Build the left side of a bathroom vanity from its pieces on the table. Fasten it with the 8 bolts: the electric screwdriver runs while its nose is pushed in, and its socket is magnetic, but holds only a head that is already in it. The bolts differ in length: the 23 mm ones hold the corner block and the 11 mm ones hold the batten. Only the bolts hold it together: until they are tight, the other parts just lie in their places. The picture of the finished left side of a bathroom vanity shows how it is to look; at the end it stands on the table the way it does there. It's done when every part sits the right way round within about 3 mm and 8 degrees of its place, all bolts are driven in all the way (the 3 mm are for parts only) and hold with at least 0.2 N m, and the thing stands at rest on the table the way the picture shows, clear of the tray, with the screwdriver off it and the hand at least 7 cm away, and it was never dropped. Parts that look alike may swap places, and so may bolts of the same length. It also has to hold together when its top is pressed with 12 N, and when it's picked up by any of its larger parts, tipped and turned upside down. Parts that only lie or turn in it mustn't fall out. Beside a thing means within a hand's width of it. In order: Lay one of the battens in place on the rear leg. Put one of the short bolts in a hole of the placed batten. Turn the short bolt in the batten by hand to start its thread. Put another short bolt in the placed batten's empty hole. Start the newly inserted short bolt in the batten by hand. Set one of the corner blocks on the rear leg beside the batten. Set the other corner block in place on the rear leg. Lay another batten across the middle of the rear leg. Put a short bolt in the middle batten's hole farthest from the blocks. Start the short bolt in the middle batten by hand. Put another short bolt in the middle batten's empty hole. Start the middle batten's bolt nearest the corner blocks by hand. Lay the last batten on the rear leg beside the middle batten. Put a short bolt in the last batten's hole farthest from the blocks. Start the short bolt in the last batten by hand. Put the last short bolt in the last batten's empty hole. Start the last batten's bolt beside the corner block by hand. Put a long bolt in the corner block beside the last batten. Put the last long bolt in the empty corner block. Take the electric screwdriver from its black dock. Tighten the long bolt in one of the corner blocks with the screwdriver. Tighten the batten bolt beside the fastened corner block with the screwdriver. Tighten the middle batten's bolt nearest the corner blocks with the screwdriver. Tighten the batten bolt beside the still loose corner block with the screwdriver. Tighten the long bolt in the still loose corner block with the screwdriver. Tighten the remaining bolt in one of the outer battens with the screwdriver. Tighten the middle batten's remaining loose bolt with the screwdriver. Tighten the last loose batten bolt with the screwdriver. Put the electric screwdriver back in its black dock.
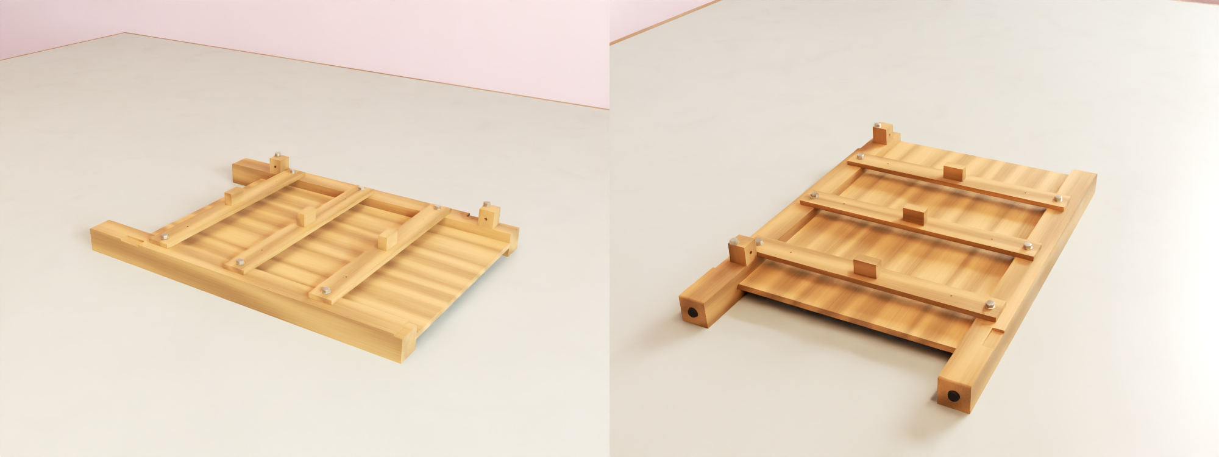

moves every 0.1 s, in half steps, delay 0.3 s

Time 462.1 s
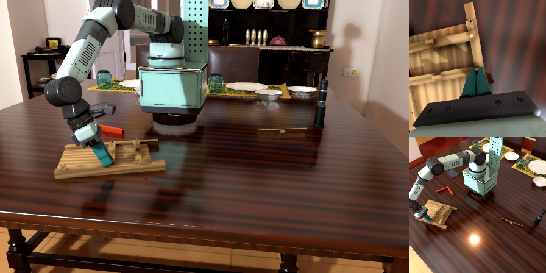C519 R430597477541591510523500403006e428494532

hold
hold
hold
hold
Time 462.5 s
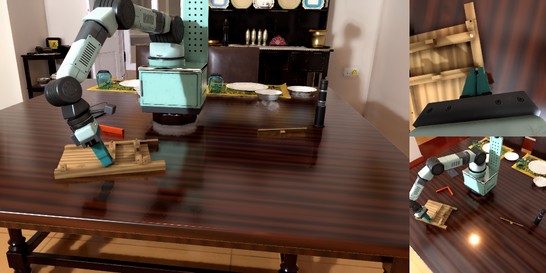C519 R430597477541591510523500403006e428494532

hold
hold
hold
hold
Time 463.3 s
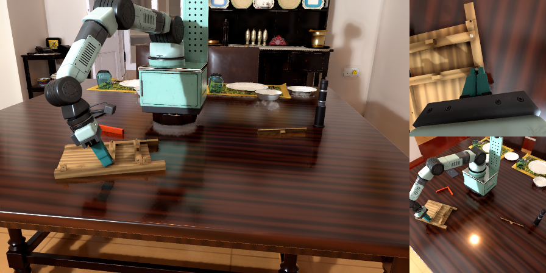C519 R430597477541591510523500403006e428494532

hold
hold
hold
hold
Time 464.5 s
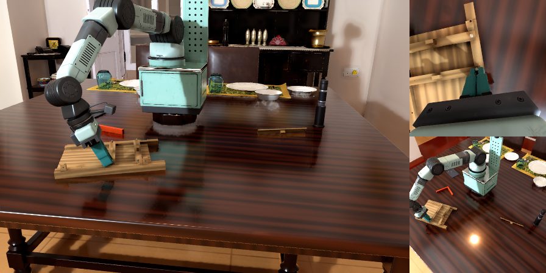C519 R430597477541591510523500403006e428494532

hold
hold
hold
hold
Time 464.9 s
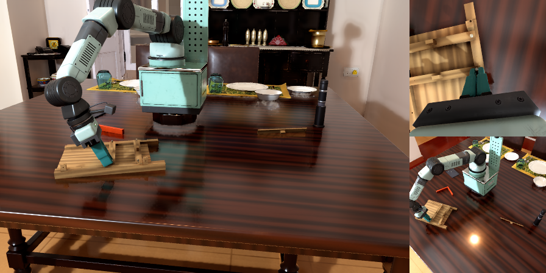C519 R430597477541591510523500403006e428494532

hold
R502498501498500499500
hold
hold
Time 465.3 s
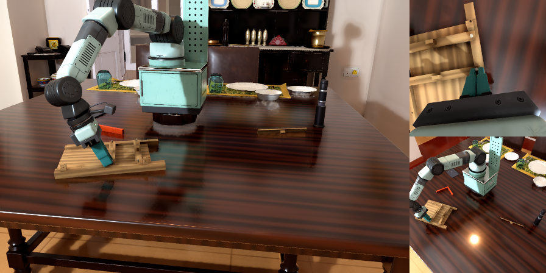C519 R430597477541591510523500403006e428494532

hold
hold
hold
hold
hold
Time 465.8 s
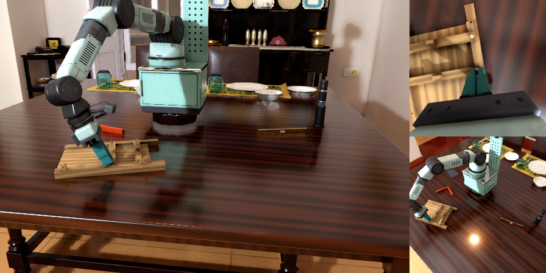C519 R430597477541591509523500403006e428493532

hold
hold
R500500500500500500514
R500500500500500500505
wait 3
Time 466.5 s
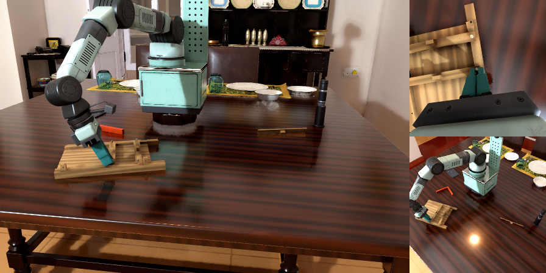C519 R430597477541591509523500403017e428493532

hold
hold
hold
hold
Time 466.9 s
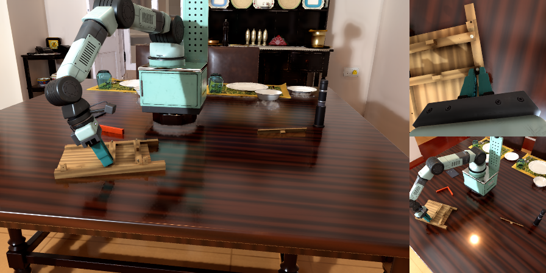C519 R430597477541591509523500403011e428493532

hold
hold
hold
hold
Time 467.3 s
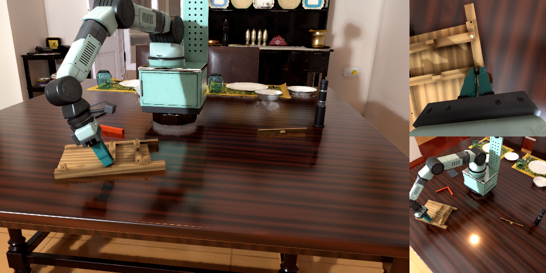C519 R430597477541591509523500403011e428493532

hold
hold
hold
hold
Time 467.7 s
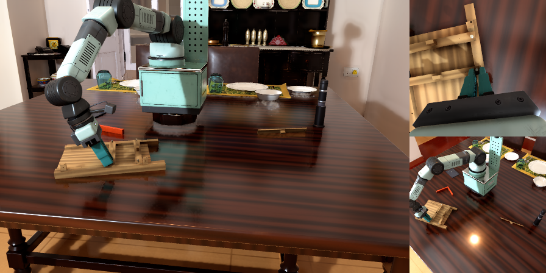C519 R430597477541591509523500403011e428493532

hold
hold
hold
hold
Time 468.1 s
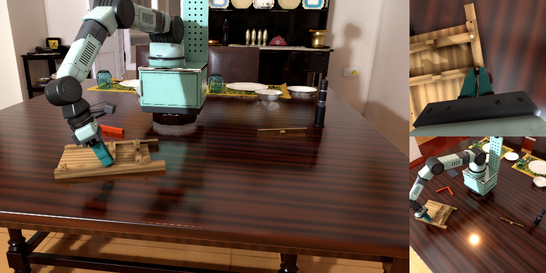C519 R430597477541591509523500403011e428493532

hold
hold
hold
hold
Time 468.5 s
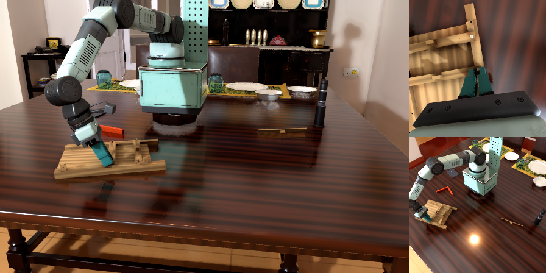C519 R430597477541591509523500403011e428493532

hold
hold
hold
hold
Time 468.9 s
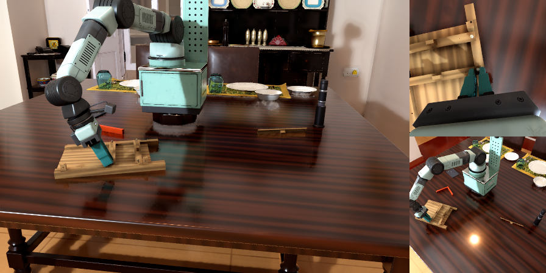C519 R430597477541591509523500403011e428493532

hold
hold
hold
hold
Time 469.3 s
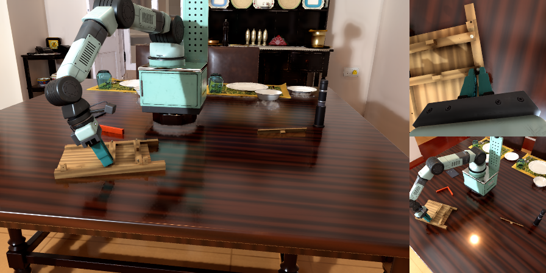C519 R430597477541591509523500403011e428493532

hold
hold
hold
hold
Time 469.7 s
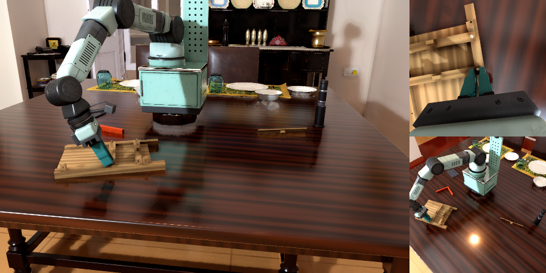C519 R430597477541591509523500403011e428493532

hold
hold
hold
hold
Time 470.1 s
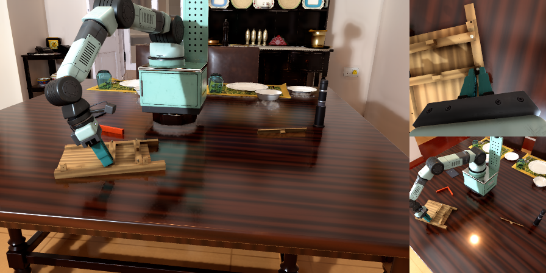C519 R430597477541591509523500403011e428493532

hold
hold
hold
hold
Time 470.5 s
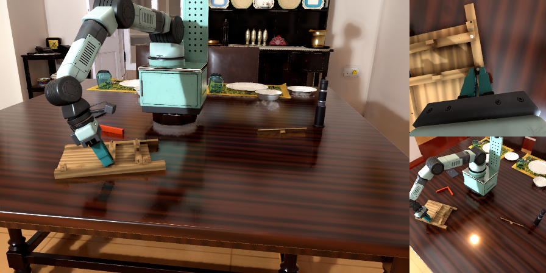C519 R430597477541591509523500403011e428493532

hold
hold
hold
hold
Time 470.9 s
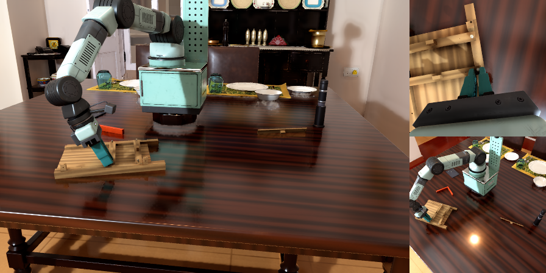C519 R430597477541591509523500403011e428493532

hold
hold
hold
hold
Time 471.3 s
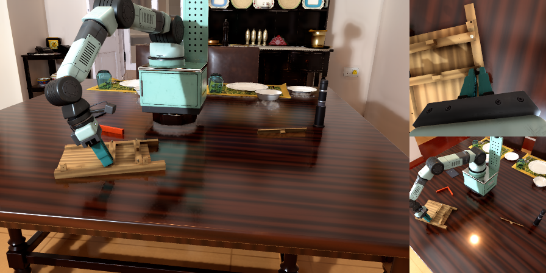C519 R430597477541591509523500403011e428493532

hold
hold
hold
hold
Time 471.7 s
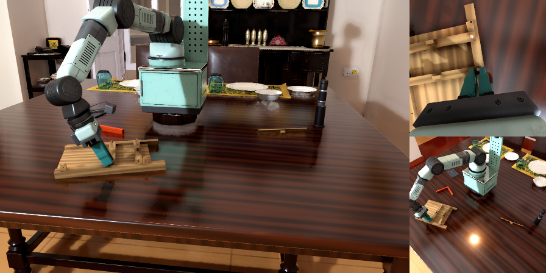C519 R430597477541591509523500403011e428493532

R498494499501500503500
R494480498499500509500
R494470498495500518509
R498472499494500527500
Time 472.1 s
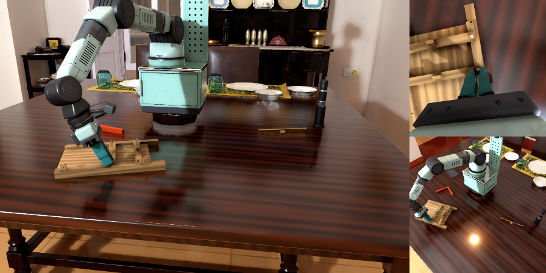C519 R430596477540591509523500403011e428493532

R506484502494500534500
R509494501492500538500
R506504502494500534500
R506516502493500532500
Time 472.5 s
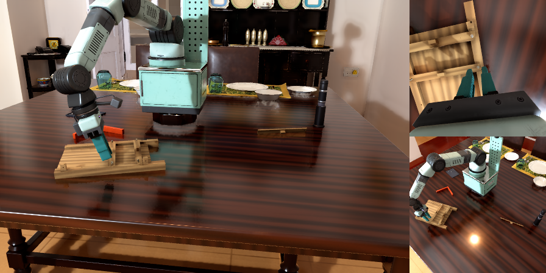C519 R431591477520598504523500403020e437481532

R504518501494482523500
R503510499495446511500
R500502500498418503500
R499500502500406500500
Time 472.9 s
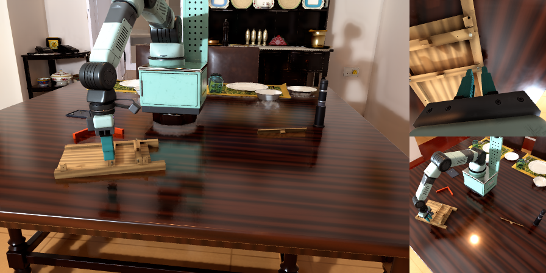C519 R432594477501600500528500404020e450477532

R502500501502406501500
R500500500500406500500
R500500500500406500500
R500500500500406500500
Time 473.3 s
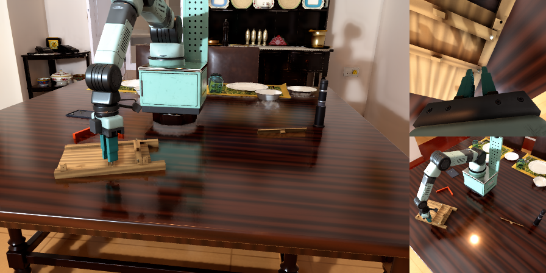C519 R432594477499600500580500440020e445476533

R501500498500406500500
R499500502500406500500
R499500502500408500500
R500500500500408500500
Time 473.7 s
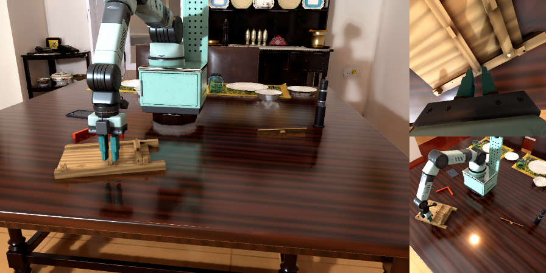C519 R432594477500600499600500507020e439477534

R500500500500406500500
R500500500500406500500
R500500500502406501500
R500500500500406500500
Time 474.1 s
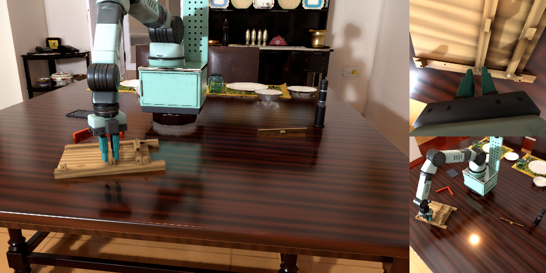C519 R432594477500600499573501569020e432477535

R500500500500408500500
R500500500500408500500
R501500498500406500500
R500500500500408500500
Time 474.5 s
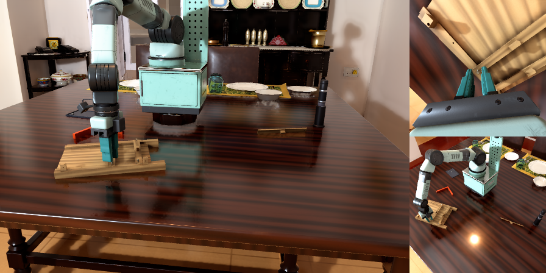C519 R432594477500600500502500600020e426479537

R500500500500406500500
R500502500500406500500
R500500500500406500500
R500500500500408500500
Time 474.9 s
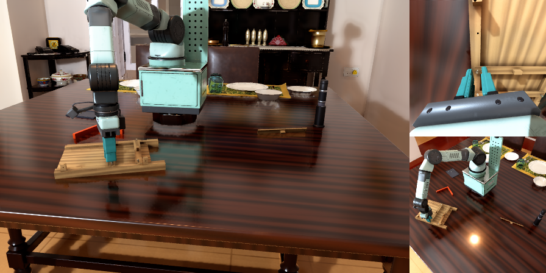C519 R432594477500600500444500583020e420482538

R500500500500420500500
R499500502500452500500
R500500500
hold
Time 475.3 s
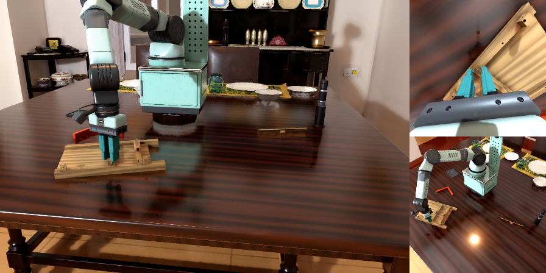C519 R432594477500600500405500530020e416485540

hold
Re507494497
hold
hold
hold
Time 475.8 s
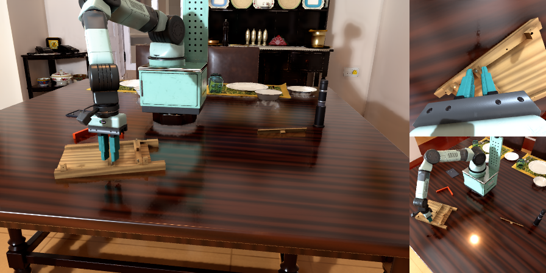C519 R432594477500600500403500524020e416485540

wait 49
R500504500500506500500
R502510501500516500500
R502512501502520501500
R500510500502518501500
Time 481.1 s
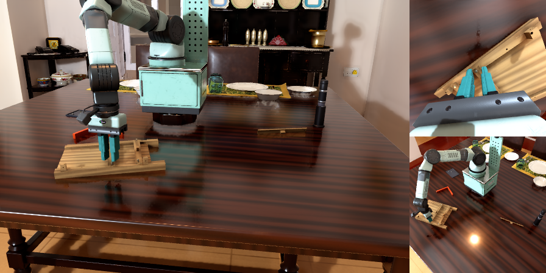C519 R432594477500600500403500526020e416485540

R499508502502514501500
R500506500500510500486
R500504500500506500500
hold
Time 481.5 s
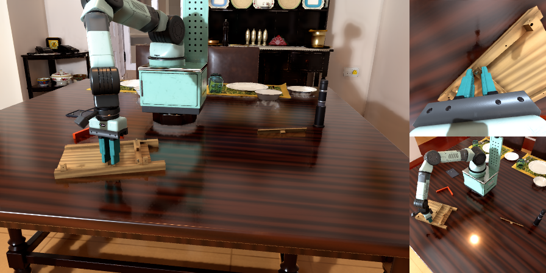C519 R432596478499600501408499538020e418486539

hold
hold
hold
R500500500500500500497
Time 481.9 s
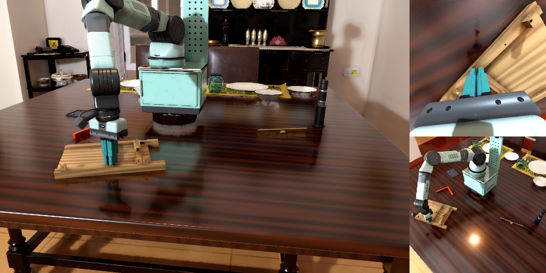C519 R432597477499600501409499541007e418486538

hold
hold
Re511494495
hold
hold
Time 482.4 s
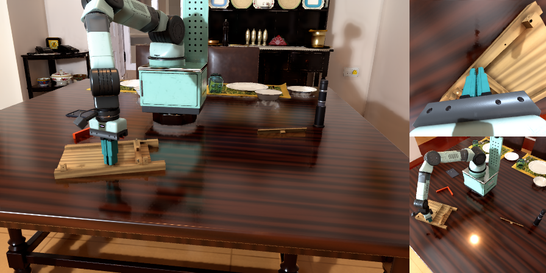C519 R432597477499600500409499541006e418486538

hold
hold
hold
hold
hold
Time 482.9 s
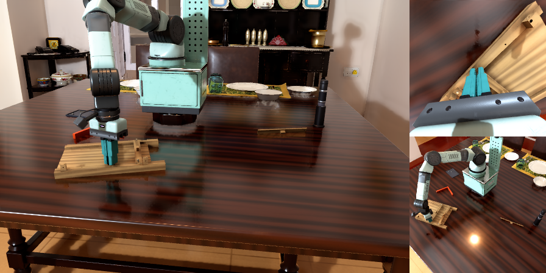C519 R432597477499600501409499541006e419485538

hold
hold
hold
hold
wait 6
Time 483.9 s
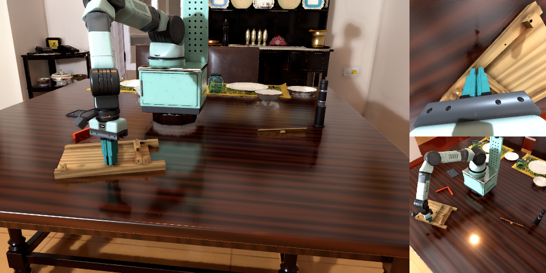C519 R432597477499600501409499541006e419485538

hold
hold
hold
hold
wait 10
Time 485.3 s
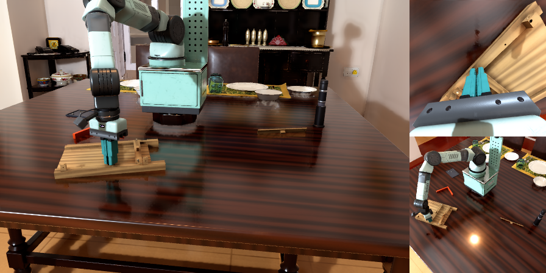C519 R432597477499600501409499541006e419485538

hold
hold
hold
hold
hold
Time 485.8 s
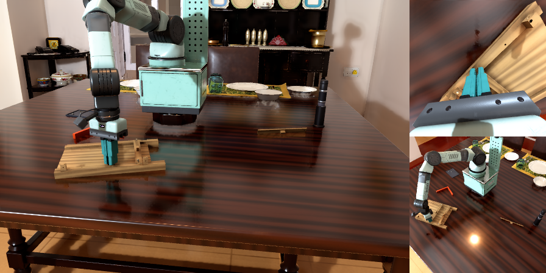C519 R432597477499600501409499541006e419485538

hold
hold
hold
hold
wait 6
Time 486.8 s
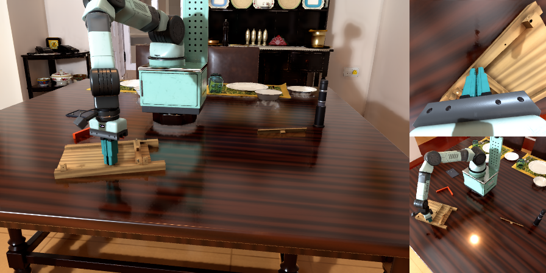C519 R432597477499600501409499541006e419485538

hold
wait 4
R500502500
hold
R500504500500482500500
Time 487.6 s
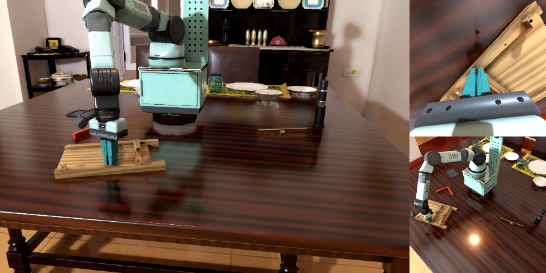C519 R432597477499600501409499541006e419485538

R500502500501454498500
R499502502501436498500
R499502502500432500500
R500502500500474500500
